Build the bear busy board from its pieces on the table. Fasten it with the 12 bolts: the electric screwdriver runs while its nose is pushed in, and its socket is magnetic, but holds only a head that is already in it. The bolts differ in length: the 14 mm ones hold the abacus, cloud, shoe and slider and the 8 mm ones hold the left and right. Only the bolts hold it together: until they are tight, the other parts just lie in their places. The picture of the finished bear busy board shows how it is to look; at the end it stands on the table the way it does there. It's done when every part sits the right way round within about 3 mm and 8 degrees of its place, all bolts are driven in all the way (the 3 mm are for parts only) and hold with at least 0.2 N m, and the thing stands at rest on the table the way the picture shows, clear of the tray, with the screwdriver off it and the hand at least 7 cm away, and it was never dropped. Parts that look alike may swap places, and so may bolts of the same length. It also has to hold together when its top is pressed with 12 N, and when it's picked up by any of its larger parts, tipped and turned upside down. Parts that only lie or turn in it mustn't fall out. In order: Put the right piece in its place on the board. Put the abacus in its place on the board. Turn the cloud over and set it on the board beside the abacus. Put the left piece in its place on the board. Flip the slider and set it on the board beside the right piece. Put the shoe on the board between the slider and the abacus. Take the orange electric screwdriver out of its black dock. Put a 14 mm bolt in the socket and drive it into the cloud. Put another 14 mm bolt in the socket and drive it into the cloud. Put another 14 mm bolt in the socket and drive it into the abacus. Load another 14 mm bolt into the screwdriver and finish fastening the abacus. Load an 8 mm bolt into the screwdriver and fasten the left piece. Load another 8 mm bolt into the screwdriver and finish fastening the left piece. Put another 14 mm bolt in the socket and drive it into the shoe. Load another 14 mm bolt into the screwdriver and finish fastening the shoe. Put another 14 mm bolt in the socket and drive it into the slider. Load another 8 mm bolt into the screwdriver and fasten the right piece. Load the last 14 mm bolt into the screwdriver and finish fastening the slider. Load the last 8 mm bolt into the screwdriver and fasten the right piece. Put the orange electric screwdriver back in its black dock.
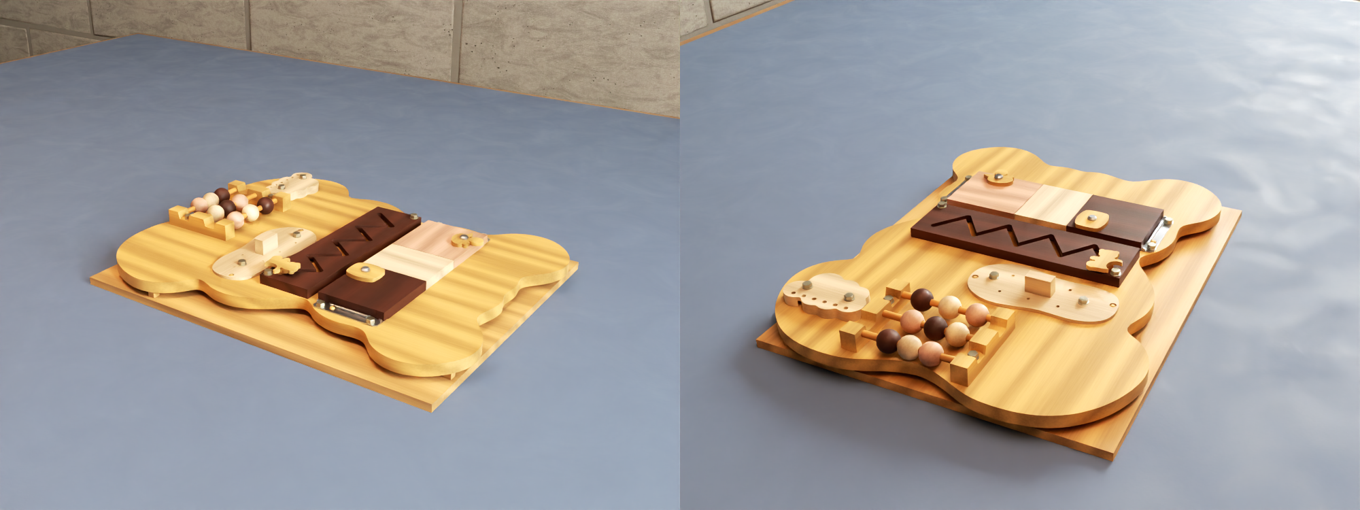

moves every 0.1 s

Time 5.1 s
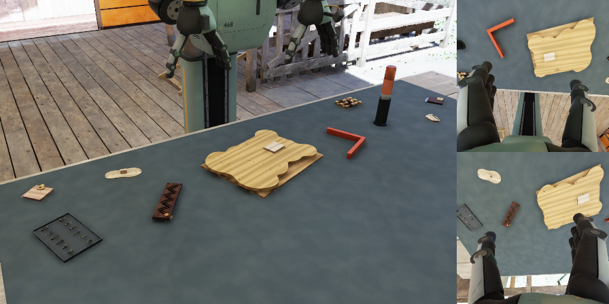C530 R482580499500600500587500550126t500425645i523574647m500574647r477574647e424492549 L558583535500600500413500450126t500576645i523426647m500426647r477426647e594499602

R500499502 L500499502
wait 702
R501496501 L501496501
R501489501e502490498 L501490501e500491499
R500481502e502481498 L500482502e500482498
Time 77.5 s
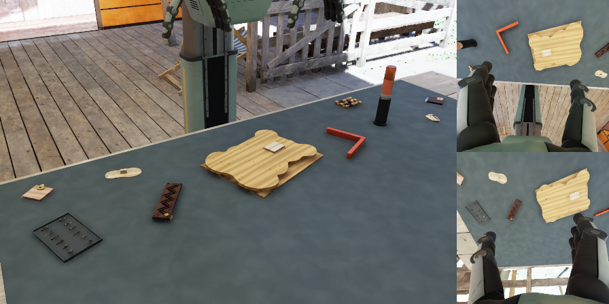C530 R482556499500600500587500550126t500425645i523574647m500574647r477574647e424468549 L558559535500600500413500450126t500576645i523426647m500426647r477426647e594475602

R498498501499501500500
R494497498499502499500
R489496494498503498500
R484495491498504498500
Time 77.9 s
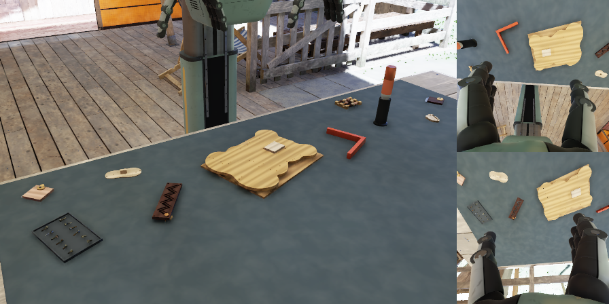C530 R478555497502600498588499547126t500425645i523574647m500574647r477574647e421468549 L559559535500600500413500450126t500576645i523426647m500426647r477426647e594475602

R479494489497506497500
R475495487497508496500e483505508
R471495486497508496500
R467496486496509496500
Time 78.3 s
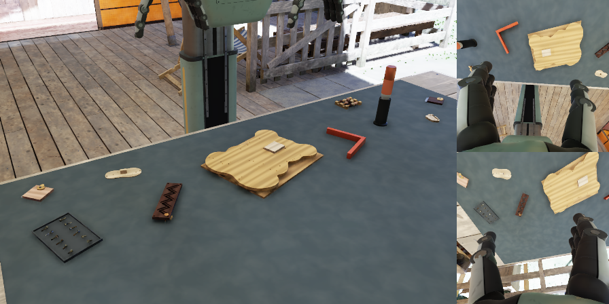C530 R466553490508599493593495537126t500425645i523574647m500574647r477574647e413471553 L558559535500600500413500450126t500576645i523426647m500426647r477426647e594475602

R463499487496510495500
R460502487497510495500e473514510
R458506488497510494500
R458510490498511494500
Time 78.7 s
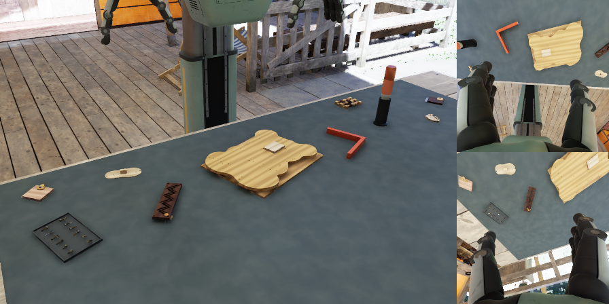C530 R448556484516598487597488522126t500425645i523574647m500574647r477574647e400478558 L558559535500600500413500450126t500576645i523426647m500426647r477426647e594475602

R458516492499511494500
R460522494500510494500
R464529496500509494500
R469533498501508494500
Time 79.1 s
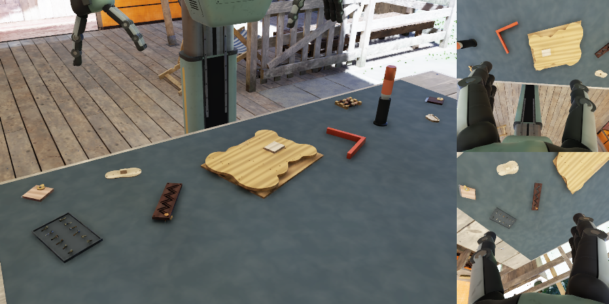C530 R432567481523596485597477508126t500425645i523574647m500574647r477574647e387491562 L558559535500600500413500450126t500576645i523426647m500426647r477426647e594475602

R475539500502507494500e480538499
R484542501503505495500e483542494
R492547502504503495500e487544490
R499547502504501496500e492542488
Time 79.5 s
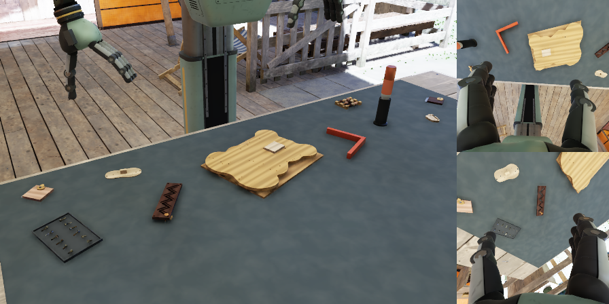C530 R426587481531594488595469500126t500425645i523574647m500574647r477574647e379509561 L558559535500600500413500450126t500576645i523426647m500426647r477426647e595475602

R507548503504499497500e496542485
R514548504505497498500e501541481
R520544503504496499500e506537478
R525542503504494500500
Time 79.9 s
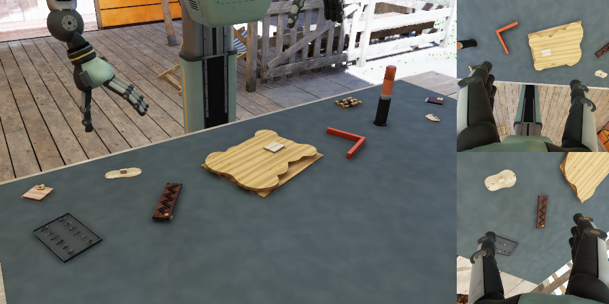C530 R432607482535594496594466503126t500425645i523574647m500574647r477574647e379526554 L558559535500600500413500450126t500576645i523426647m500426647r477426647e595476602

R528536502503492501500
R529535503502491502500
R529529501501491503500e519523474
R527523500501490504500e521516474 Le498501498
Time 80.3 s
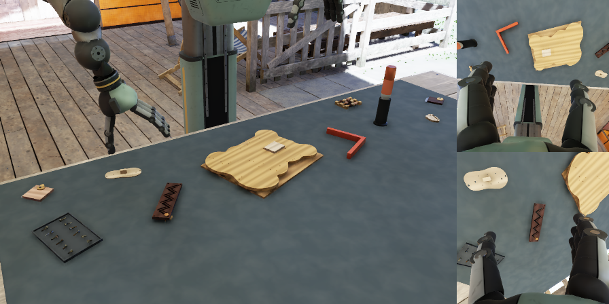C530 R445622482532595504594468514126t500425645i523574647m500574647r477574647e386537543 L559559535500600500413500450126t500576645i523426647m500426647r477426647e595475602

R525519499500489506500
R527514496498487507500e527506471
R525510494497488508500e528499472 Le498500498
R518509495498490508500
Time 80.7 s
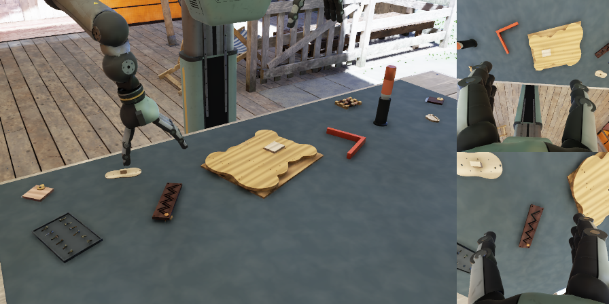C530 R454629480521598507593478530126t500425645i523574647m500574647r477574647e395539533 L559560535500600500413500450126t500576645i523426647m500426647r477426647e595475602

R513504493497491508500e522498480
R510501493497491508500
R508499493496492507500e520493485
R506498493496493507500 Le499500498
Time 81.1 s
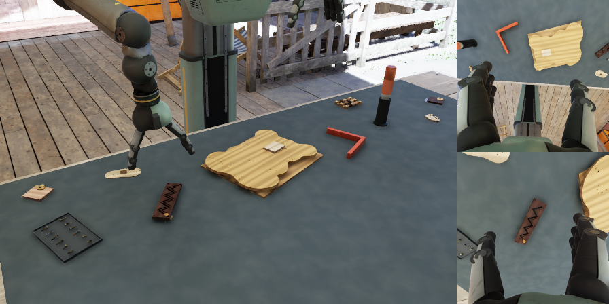C530 R458629476509599504590490543126t500425645i523574647m500574647r477574647e403538525 L558559535500600500413500450126t500576645i523426647m500426647r477426647e595475602

R504497493497494506500e516492489
R502497494497495505500 Le497504499
R503494493497496504500e512489492
R500498498498498504500 Le498504499
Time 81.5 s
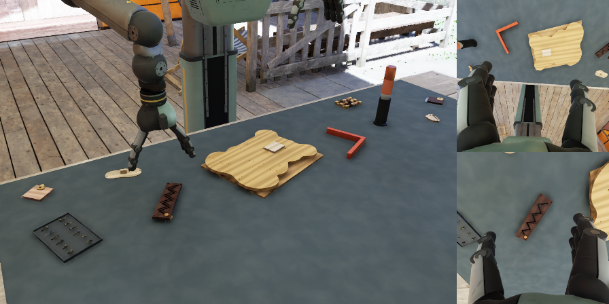C530 R459628472502600501587498549126t500425645i523574647m500574647r477574647e408536522 L558559535500600500413500450126t500576645i523426647m500426647r477426647e595475602

R502495497498499502500e508492495
Le498503499
R501498500e504497498
R499500502500499501500 Le497504499
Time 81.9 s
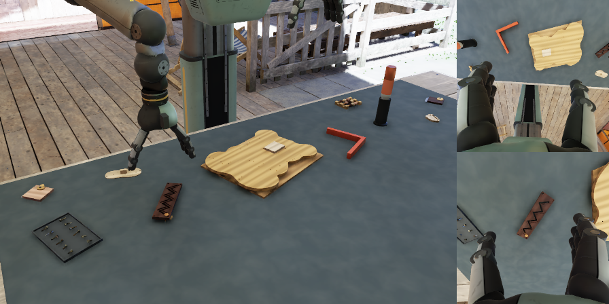C530 R459628472500600500587500550126t500425645i523574647m500574647r477574647e409534521 L558559535500600500413500450126t500576645i523426647m500426647r477426647e595475602

Re504497498
R500500502500500500500 Le497504500
Re503497498
Le498504499
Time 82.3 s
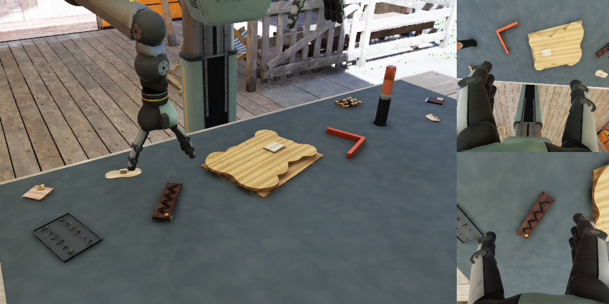C530 R459628472500600500587500550126t500425645i523574647m500574647r477574647e409535521 L558559535500600500413500450126t500576645i523426647m500426647r477426647e595475602

Re503496498
Le497505499
Re503497498
Le498503499
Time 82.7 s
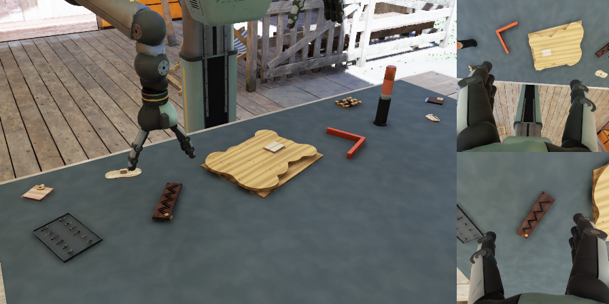C530 R459628472500600500587500550126t500425645i523574647m500574647r477574647e409534521 L558559535500600500413500450126t500576645i523426647m500426647r477426647e595475602

Re503497498
Le497504499
Re503498498
Le498503499
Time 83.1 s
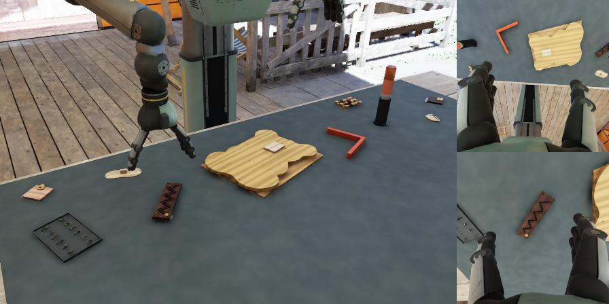C530 R459628472500600500587500550126t500425645i523574647m500574647r477574647e409534521 L558559535500600500413500450126t500576645i523426647m500426647r477426647e595475602

Re503498498
Le497504499
Re503497498
Le498503499
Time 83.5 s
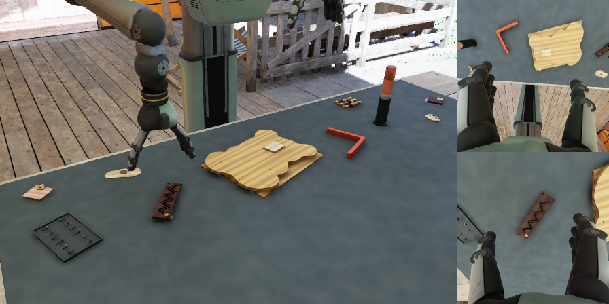C530 R459628472500600500587500550126t500425645i523574647m500574647r477574647e409534521 L558559535500600500413500450126t500576645i523426647m500426647r477426647e595475602

Re503497498
Le497504499
Re503498498
Le498503499
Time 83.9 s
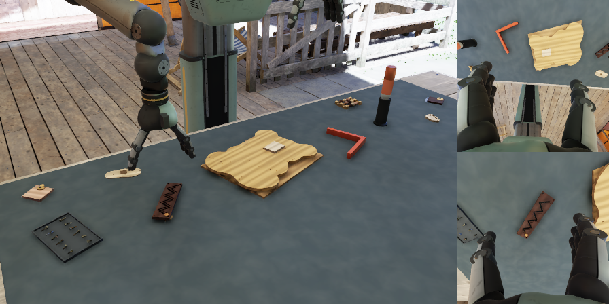C530 R459628472500600500587500550126t500425645i523574647m500574647r477574647e409534521 L558559535500600500413500450126t500576645i523426647m500426647r477426647e595475602

Re503497498
Le497504499
Re503497498
Le498503499
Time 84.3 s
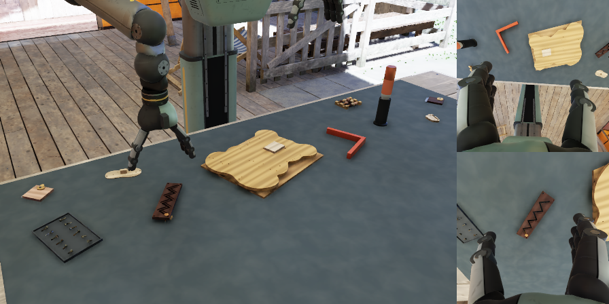C530 R459628472500600500587500550126t500425645i523574647m500574647r477574647e409534521 L558559535500600500413500450126t500576645i523426647m500426647r477426647e595475602

Re503497498
Le498504499
Re503498498
Le498503499
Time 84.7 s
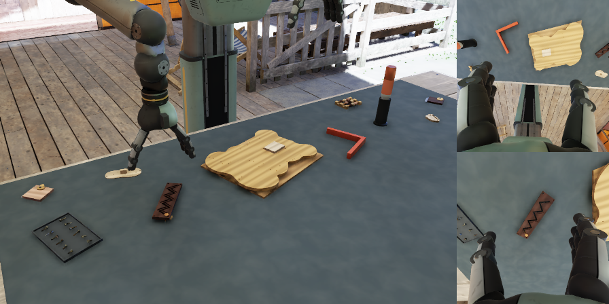C530 R459628472500600500587500550126t500425645i523574647m500574647r477574647e409534521 L558559535500600500413500450126t500576645i523426647m500426647r477426647e595475602

Re503498498
Le497503499
Re503497498
Le498504499
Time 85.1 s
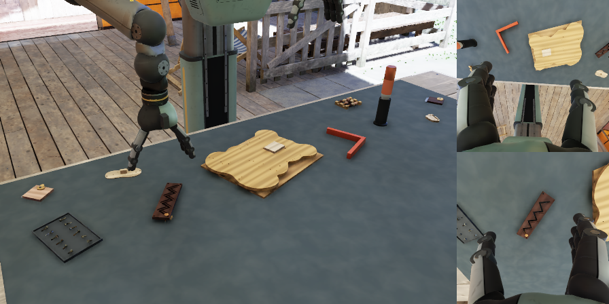C530 R459628472500600500587500550126t500425645i523574647m500574647r477574647e409534521 L558559535500600500413500450126t500576645i523426647m500426647r477426647e595475602

Re503497498
Le497504499
Re503498498
Le498503499
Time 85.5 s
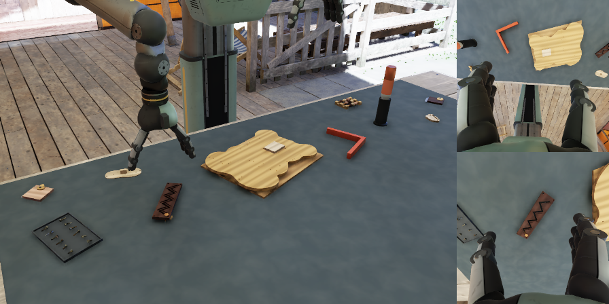C530 R459628472500600500587500550126t500425645i523574647m500574647r477574647e409534521 L558559535500600500413500450126t500576645i523426647m500426647r477426647e595475602

Re503498498
Le497504499
Re503497498
Le498504499
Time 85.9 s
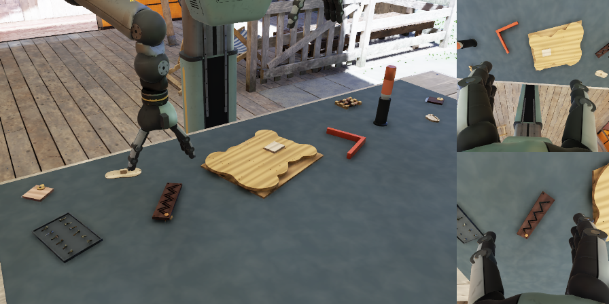C530 R459628472500600500587500550126t500425645i523574647m500574647r477574647e409534521 L558559535500600500413500450126t500576645i523426647m500426647r477426647e595475602

Re503497498
Le497504499
Re503497498
Le498503499
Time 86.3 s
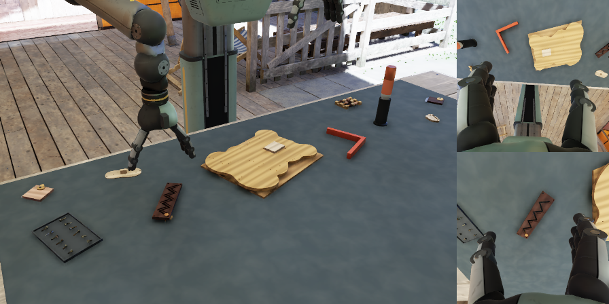C530 R459628472500600500587500550126t500425645i523574647m500574647r477574647e409534521 L558559535500600500413500450126t500576645i523426647m500426647r477426647e595475602

Re503498498
hold
hold
hold
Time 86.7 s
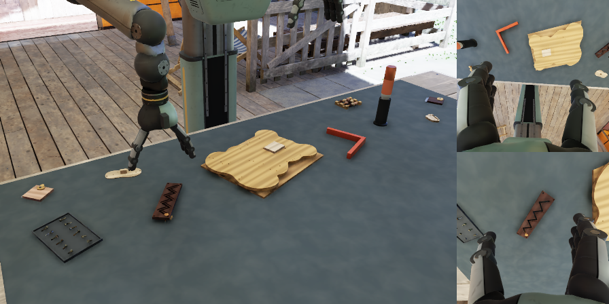C530 R459628472500600500587500550126t500425645i523574647m500574647r477574647e410534521 L558559535500600500413500450126t500576645i523426647m500426647r477426647e595474601

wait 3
Li500498499r500498499
Li500490495r500490495
Li500486493r500486493
Li500480489r500480489
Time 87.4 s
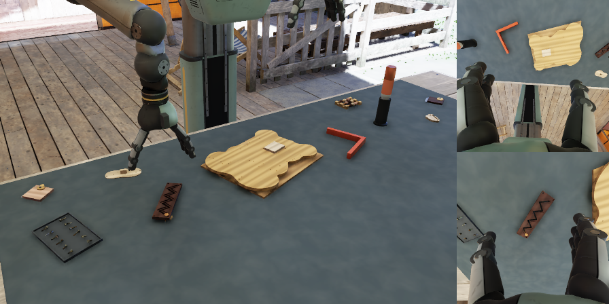C530 R459628472500600500587500550126t500425645i523574647m500574647r477574647e410534521 L558559535500600500413500450126t500576645i523416642m500426647r477416642e595474602

Li500485491r500485491
Li500487491r500487491
Li500490492r500490492
hold
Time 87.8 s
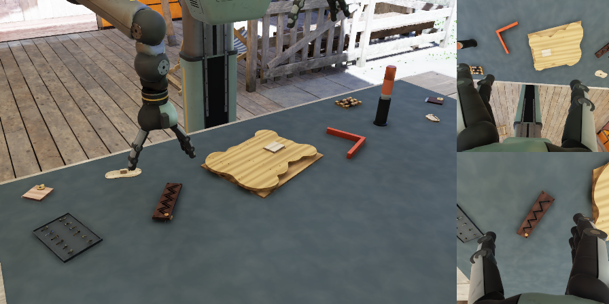C530 R459628472500600500587500550126t500425645i523574647m500574647r477574647e410534521 L558559535500600500413500450126t500576645i523400631m500426647r477400631e595474602

hold
Li500499499r500499499
hold
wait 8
L507499506500496500500t500496500m500504500
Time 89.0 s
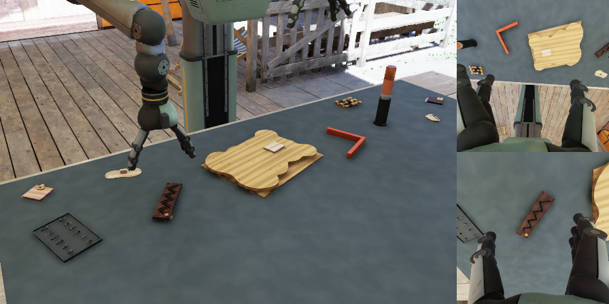C530 R459628472500600500587500550126t500425645i523574647m500574647r477574647e410534521 L559559536500600500414500449126t500575645i523398629m500426647r477398629e595474602

L516497513500489500500t500493500m500508500e508495513
L527497520499482500500t500490500m500510500
L536497527499476500500t500489500m500510500e525497527
L541500530500472500500t500491500m500510500e524495531
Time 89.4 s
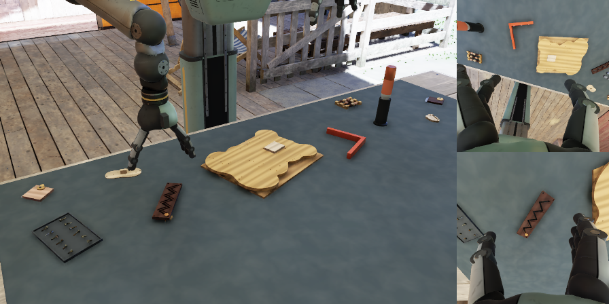C530 R459628472500600500587500550126t500425645i523574647m500574647r477574647e409534521 L572558544500600499433500426109t500564646i523398629m500438647r477398629e604473611

L541503529500472500500t500492500m500511500
L539508528500473500500t500494500m500511500
L538514527500473500500t500494500m500511500e526512525
L538517527500474500500t500494499m500511498
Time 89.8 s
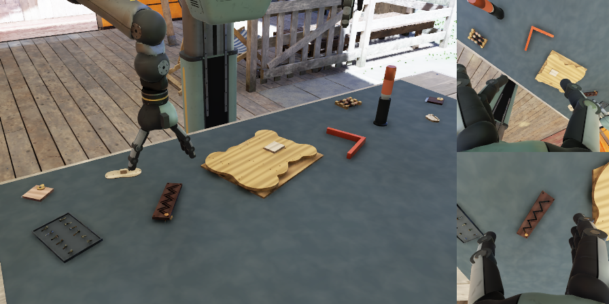C530 R459628472500600500587500550126t500425645i523574647m500574647r477574647e410534521 L589563555500600499469499405089t500557646i523398629m500451647r477398629e616475624

L538518528500474500500t500493499m500511493
L538521527501474500500t500492499m500511489
L536523526501475500500t500491499m500506493
L535525525500475500500t500491496m500504493e519519523
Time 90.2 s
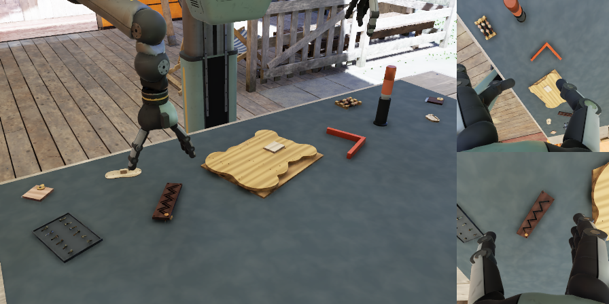C530 R459628472500600500587500550126t500425645i523574647m500574647r477574647e409534521 L606573566499600500508500400068t500549645i523398629m500463637r477398629e627484635

L535525525500475500500t500491494m500503496
L535523527500474500500t500491491
L537524529500474499500
L538523528500475499500t500496494m500500499
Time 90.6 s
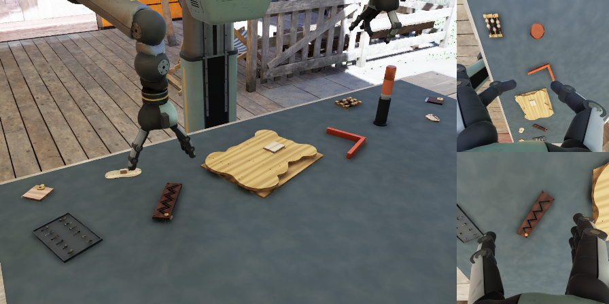C530 R459628472500600500587500550126t500425645i523574647m500574647r477574647e409534521 L622584577500600499546499411054t500538636i523398629m500466634r477398629e635493648

L538522526500474500500t500497495e510520524
L537521524500475500500t500498498m500501499
L537522524500475500500t500499503i500502502m500505499r500502502
L537523525500475500500t500497502i500506505m500509498r500506505
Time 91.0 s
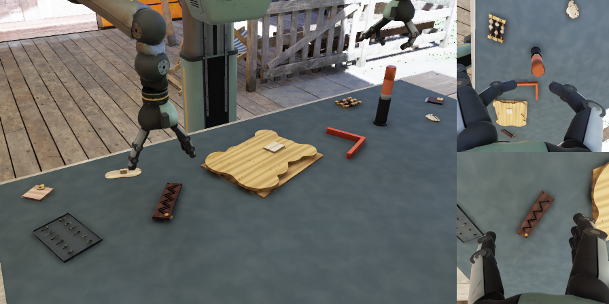C530 R459628472500600500587500550126t500425645i523574647m500574647r477574647e410534521 L639594588499600499576500435050t500536634i523398630m500468633r477398630e639503659

L537524527500474500500t500500498i500500499m500499500r500500499
L536524527500474499500i500498498m500496501r500498498
L536525528501475499500
L536524528500475500500t500501499
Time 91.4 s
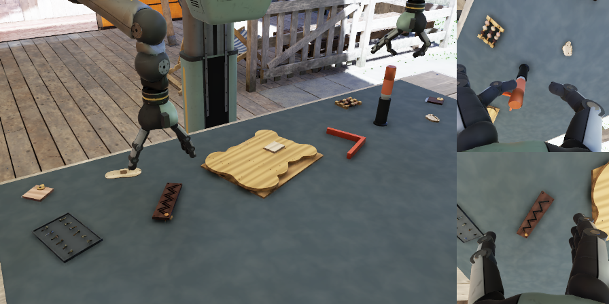C530 R459628472500600500587500550126t500425645i523574647m500574647r477574647e410534521 L655605599499600499595501469051t500535631i523397629m500467633r477397629e641513668

L535522527500474500500
L534523527500474500500e501520511
L534523527500475499500
L535524528500474499500e500518507
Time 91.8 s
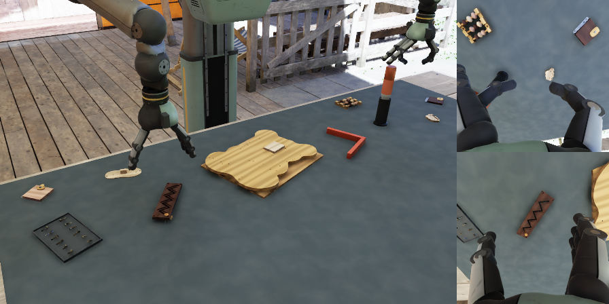C530 R459628472500600500587500550126t500425645i523574647m500574647r477574647e410533521 L671615610499600499600501508052t500535631i523397629m500466633r477397629e641522675

L535523526500474500500
L535524526500474500500e502514497
L538525525500475499500
L537525526500475500500
